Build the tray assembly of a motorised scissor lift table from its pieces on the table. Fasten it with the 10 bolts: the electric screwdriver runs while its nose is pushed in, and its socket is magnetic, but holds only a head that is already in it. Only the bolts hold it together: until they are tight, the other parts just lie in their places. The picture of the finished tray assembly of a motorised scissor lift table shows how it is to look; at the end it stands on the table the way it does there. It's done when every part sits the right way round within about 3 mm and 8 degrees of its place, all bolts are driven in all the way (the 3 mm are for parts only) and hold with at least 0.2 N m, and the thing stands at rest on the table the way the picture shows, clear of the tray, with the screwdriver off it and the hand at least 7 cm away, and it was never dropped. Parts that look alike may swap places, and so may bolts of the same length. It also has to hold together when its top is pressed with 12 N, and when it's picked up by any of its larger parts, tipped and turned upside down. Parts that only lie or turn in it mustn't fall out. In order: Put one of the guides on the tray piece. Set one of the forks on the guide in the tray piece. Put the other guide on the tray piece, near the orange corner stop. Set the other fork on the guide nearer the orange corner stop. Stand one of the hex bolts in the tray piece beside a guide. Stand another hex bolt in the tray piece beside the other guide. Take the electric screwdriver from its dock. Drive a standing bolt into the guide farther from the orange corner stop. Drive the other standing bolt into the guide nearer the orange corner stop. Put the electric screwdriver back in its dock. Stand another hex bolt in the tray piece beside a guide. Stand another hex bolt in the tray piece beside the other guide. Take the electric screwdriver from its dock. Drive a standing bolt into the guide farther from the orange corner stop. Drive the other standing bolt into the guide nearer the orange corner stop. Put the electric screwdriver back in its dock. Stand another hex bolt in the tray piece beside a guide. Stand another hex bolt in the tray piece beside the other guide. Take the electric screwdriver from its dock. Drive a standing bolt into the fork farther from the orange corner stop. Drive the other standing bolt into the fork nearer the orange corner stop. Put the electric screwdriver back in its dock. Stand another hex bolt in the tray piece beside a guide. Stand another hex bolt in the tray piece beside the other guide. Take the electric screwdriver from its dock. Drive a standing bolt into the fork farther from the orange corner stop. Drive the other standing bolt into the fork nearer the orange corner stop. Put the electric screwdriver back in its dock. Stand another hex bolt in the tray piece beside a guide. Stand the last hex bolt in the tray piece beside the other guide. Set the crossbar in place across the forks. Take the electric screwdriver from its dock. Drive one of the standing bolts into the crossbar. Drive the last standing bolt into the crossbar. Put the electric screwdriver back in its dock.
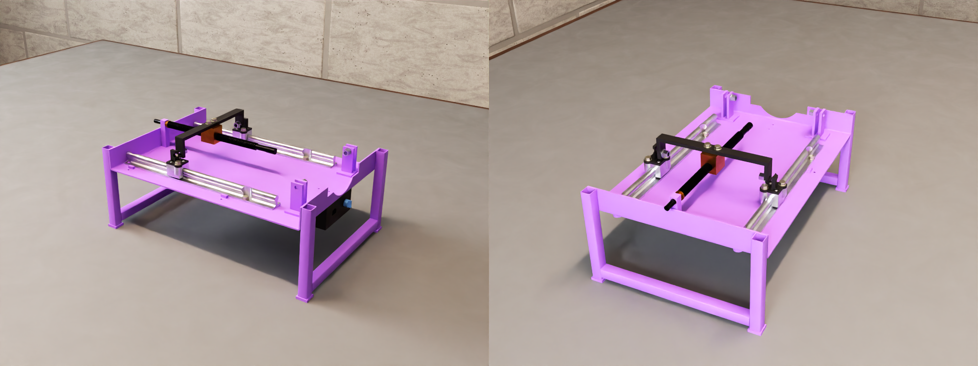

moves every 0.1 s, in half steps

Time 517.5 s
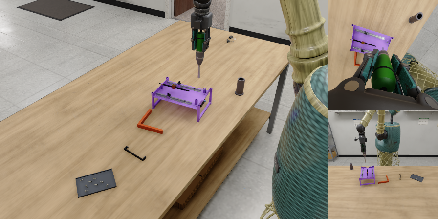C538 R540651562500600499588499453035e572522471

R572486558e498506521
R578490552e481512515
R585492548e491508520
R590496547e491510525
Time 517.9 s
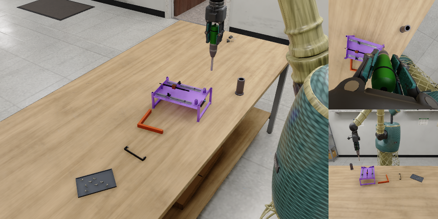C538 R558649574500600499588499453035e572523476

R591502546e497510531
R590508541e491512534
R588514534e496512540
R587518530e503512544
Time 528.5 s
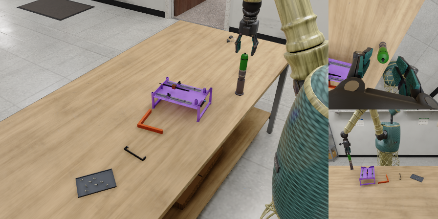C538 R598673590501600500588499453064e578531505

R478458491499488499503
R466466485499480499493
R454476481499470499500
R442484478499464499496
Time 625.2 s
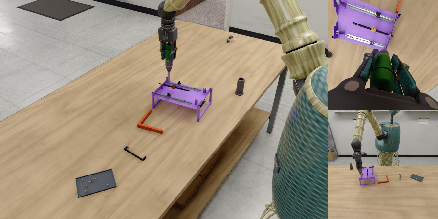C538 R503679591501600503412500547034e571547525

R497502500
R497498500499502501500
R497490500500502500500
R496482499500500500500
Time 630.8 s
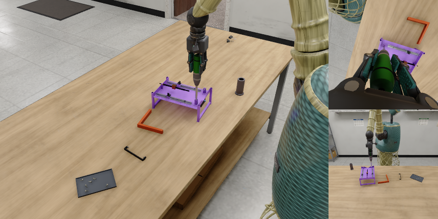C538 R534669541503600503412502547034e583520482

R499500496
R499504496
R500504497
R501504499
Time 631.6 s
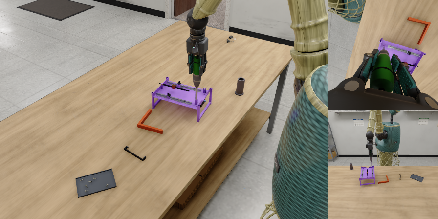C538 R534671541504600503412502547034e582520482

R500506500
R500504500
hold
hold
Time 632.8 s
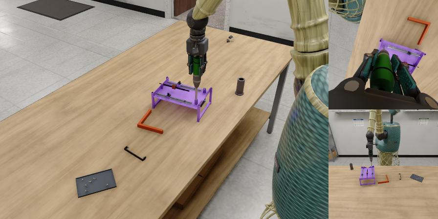C538 R534671541503600503412502547034e582521483

R500498500
R497490500
R496478501
R490464504e509492483
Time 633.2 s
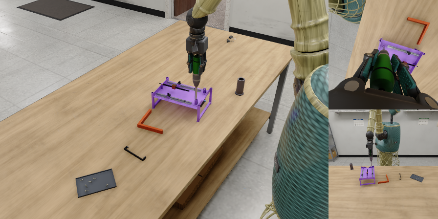C538 R533669541503600502412502547034e583520482

R483450505
R476442509
R470434515
R461434523e502498487
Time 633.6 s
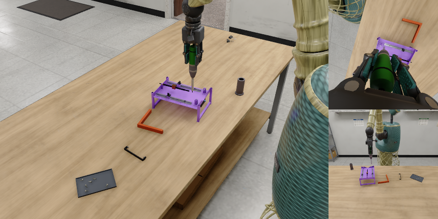C538 R528657544503600502412502547034e586518478

R450438529
R439448531
R431460535
R429476535e457520522
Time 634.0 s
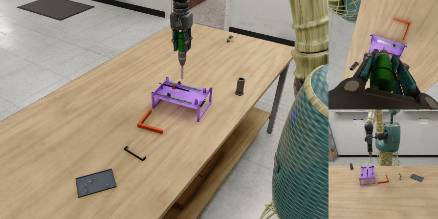C538 R516646551504600502412502547034e582520479

R429496535
R431516533
R436532528
R444548526e443538536
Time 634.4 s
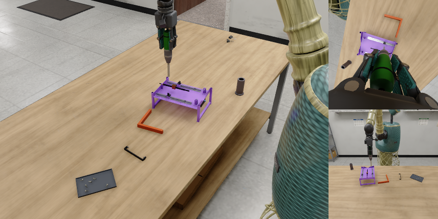C538 R500649559504600502412502547034e570526486

R451558522
R460562516
R469560514e456536529
R479556509
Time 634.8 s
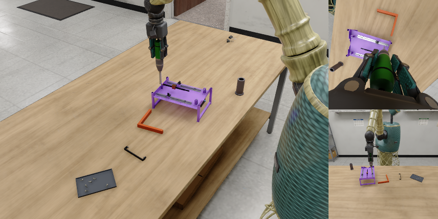C538 R491663563504600502412502547034e558535494

R486552505
R491540503
R496526501
R500514500e491508505
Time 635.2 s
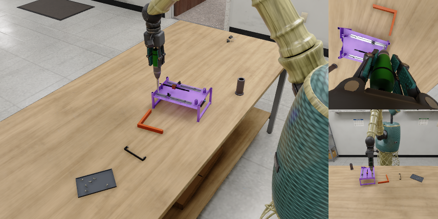C538 R488673565504600502412502547034e553540498

R501508499
R500504497
hold
hold
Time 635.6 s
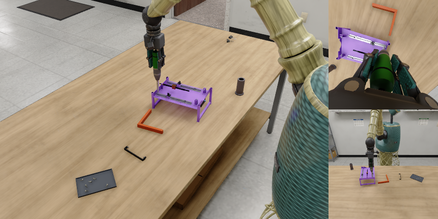C538 R488675565503600503412502547034e552541498

hold
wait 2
R500496500
hold
hold
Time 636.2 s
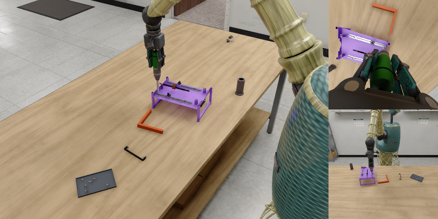C538 R488675565503600503412502547034e552541498

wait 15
R499498499
R499502499
R499504499
R500504497
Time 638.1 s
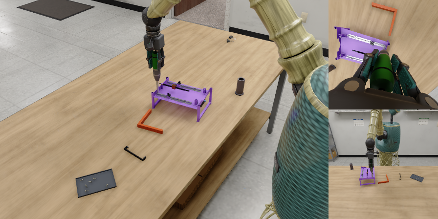C538 R488676565504600503412502547034e552541499

R500504497
R501506499499500501500
R500504500
R500496497500500500500
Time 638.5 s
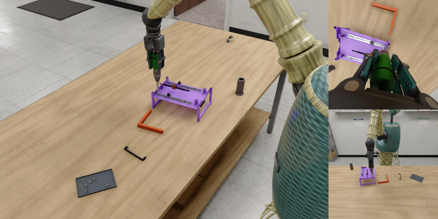C538 R488677565504600502412502547034e551542500

hold
hold
hold
R500496500499500501500
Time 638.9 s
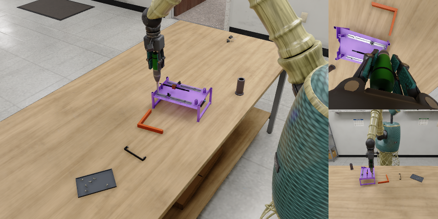C538 R488677565504600503412502547034e551542499

hold
hold
R500496497
hold
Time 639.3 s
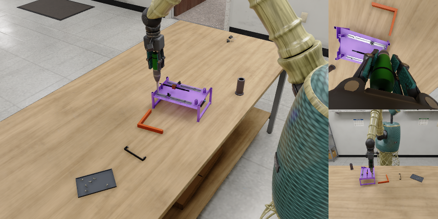C538 R488677565504600502412502547034e551542499

R500500497
R500504497
R499506499
hold
R500504500
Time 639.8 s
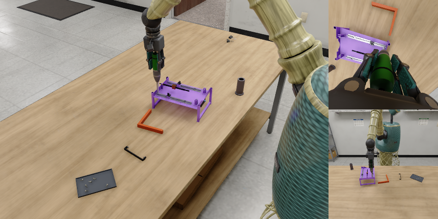C538 R488677565504600503412502547034e551542499

R501506499
hold
hold
R499504499499500501500
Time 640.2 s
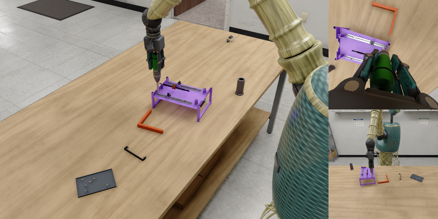C538 R488678565504600503412502547034e551542499

R500506500
hold
hold
R499506499
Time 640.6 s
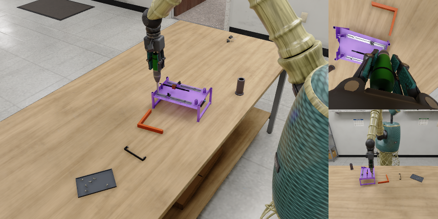C538 R488678565504600503412502547034e551542500

hold
hold
hold
R500506500
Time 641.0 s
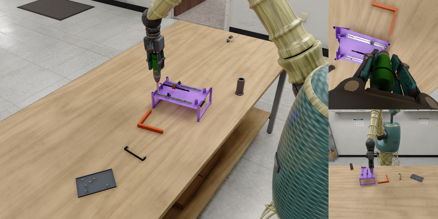C538 R488678565504600503412502547034e551542500

hold
R499506499
hold
hold
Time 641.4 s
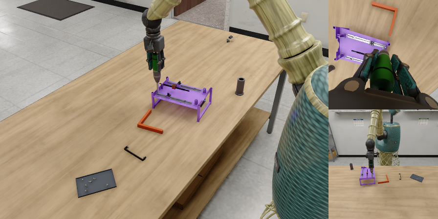C538 R488678565504600503412502547034e551542500

hold
R501506499
hold
R499506499
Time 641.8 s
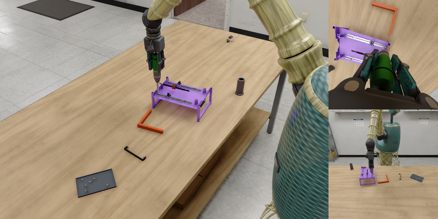C538 R488678565503600503412502547034e551542500

R499506499
hold
hold
R500506500
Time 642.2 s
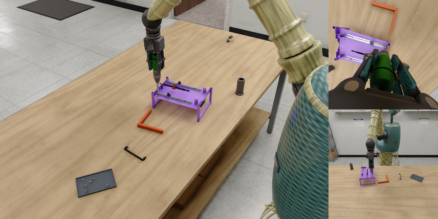C538 R488678565504600503412502547034e551542500

hold
hold
hold
R499506499
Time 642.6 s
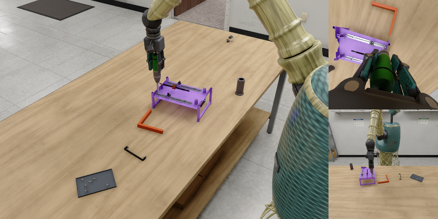C538 R488679565504600503412502547034e551543500

hold
hold
hold
R501506499
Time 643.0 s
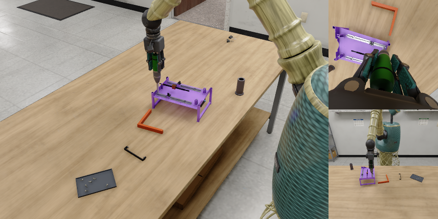C538 R488679565504600503412502547034e550543500

hold
R499506499
hold
R499506499
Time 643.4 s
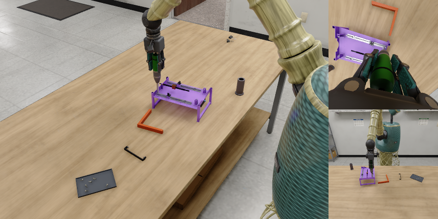C538 R488679565504600503411502546034e550543500

hold
hold
hold
hold
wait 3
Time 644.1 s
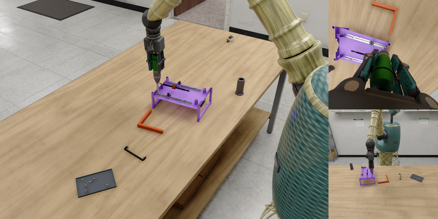C538 R488679565504600503412502547034e550543500

Re619516652
hold
R504506504
R503508506
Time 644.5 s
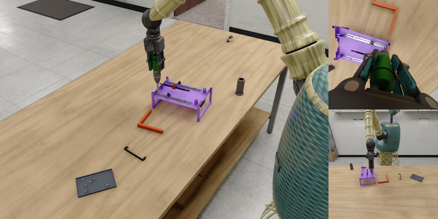C538 R488679565503600502412502547034e564544517

hold
hold
hold
hold
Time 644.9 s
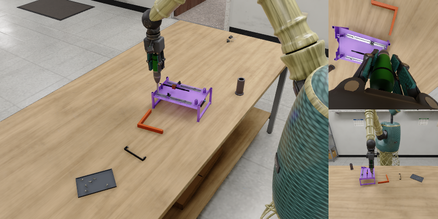C538 R488679564504600505412501547034e565544517

hold
hold
hold
hold
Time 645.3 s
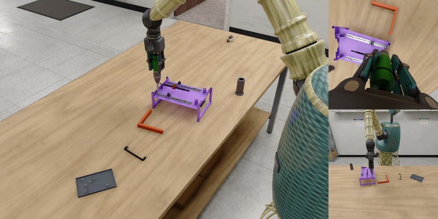C538 R488679565504600504412502547034e565544518

hold
hold
hold
hold
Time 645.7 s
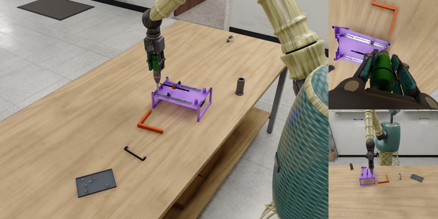C538 R488679565504600503412502547034e565544518

hold
hold
hold
hold
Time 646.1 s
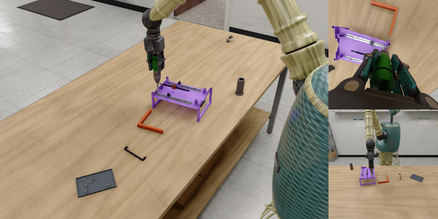C538 R488679565504600503412502547034e565544517

hold
hold
hold
hold
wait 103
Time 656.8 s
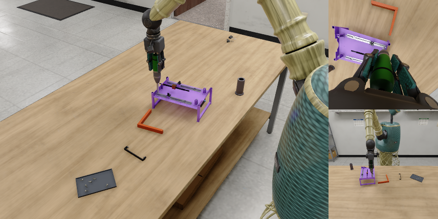C538 R488679565504600503412502547034e565544517

hold
hold
hold
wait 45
R500504500
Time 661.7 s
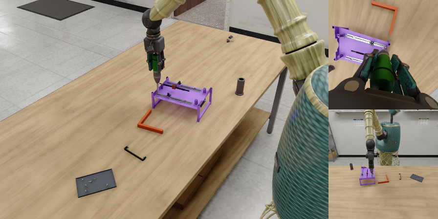C538 R488679565504600503412502547034e565544517

R500500500
R500498497
R500492497
R500484497
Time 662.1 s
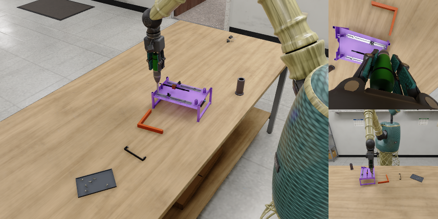C538 R488678565504600503412502547034e566543517

R499472499
R500458500
R504452499
R508450500
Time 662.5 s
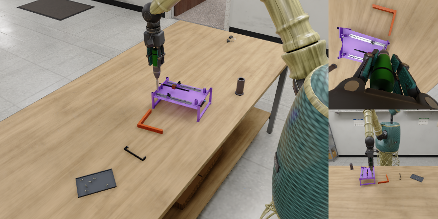C538 R488671565503600502412502547034e570541517

R518448502
R528450503
R541450505
R554452510
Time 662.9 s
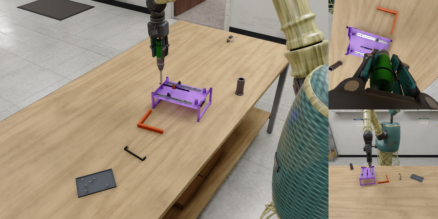C538 R494660566503600502412502547034e579536515

R568456515
R577462520
R586470520e562476487
R592476520501500499500e539470463
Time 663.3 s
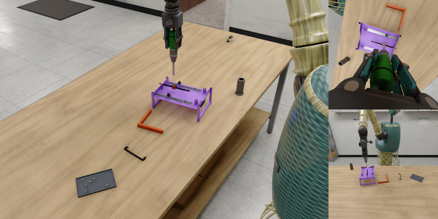C538 R508653570502600502412501547034e593530513

R593480519e517466442
R593484516e501468435
R596488519e493472435
R599490522e487476440
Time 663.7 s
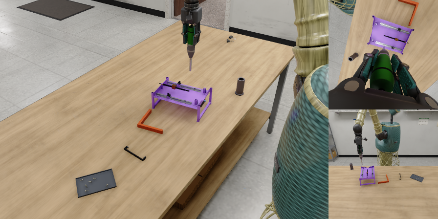C538 R529650574502600502412501547034e596523500

R600492523e484482449
R601492522e481488454
R600492523e475492460
R597498523e467498468
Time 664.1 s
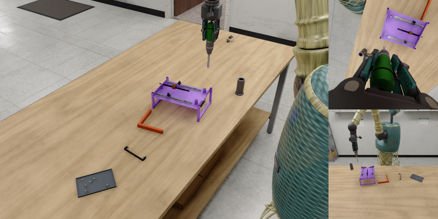C538 R555649580502600502412501547034e593520490

R593506522e461502479
R593512519e465506489
R594518520e491506508
R593524522
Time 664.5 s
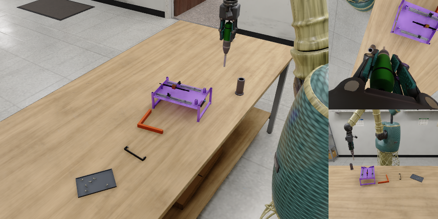C538 R575652584503600503412501547034e589520489

R584530521
R573532521e530508540
R559536515
R545540509
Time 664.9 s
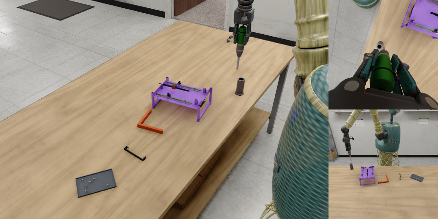C538 R592660589503600503412501547034e597522498

R534542503
R521544502
R510544502e497516534
R503546500
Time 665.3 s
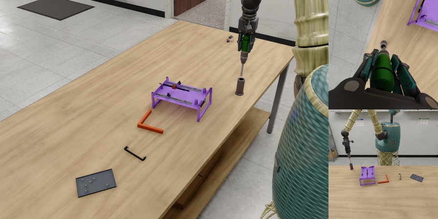C538 R598671590503600503412502547034e599525506

R501546499
R501544499
R501542499
R501544496e492522532
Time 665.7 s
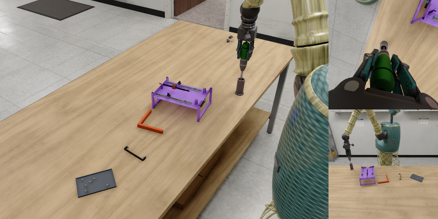C538 R598682590503600503412502547034e599529514

R501542496
R501536496
R500530497
R500522497
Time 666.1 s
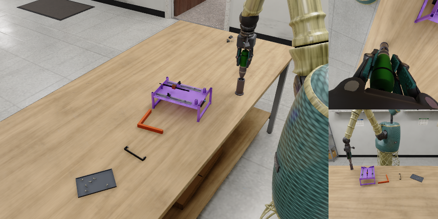C538 R598691590503600503412502547034e598534521

R500514497
R501508499
R501502499
hold
